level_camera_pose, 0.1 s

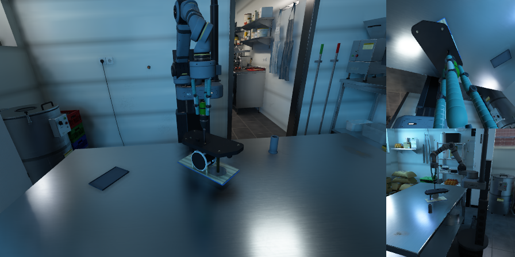R 34 223 752, 0 100 1, -43 0 -90, 35. Base. Camera 512, -2 37 93, 100 5 0
R508556438500600501457500410035 B500500500

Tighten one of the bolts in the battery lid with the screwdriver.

R509557438499600501457500410000
